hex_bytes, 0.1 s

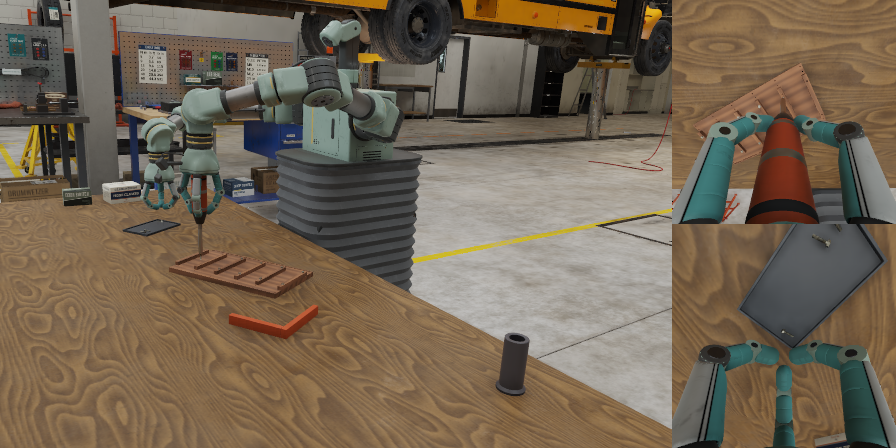R -538 457 1763, 0 100 0, -96 0 27, 14, tips 0 -15 133, 13 8 133, -13 8 132. L -313 344 1328, -2 100 0, -90 -2 44, 25, tips 0 21 145, 17 -10 145, -18 -10 145. Base. Camera 502, 1 27 96, 100 -4 0

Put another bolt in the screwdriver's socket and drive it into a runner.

800800800800800800E7280080080080080080080080080080D802817800800800EE1800800800800800800800800800800800800
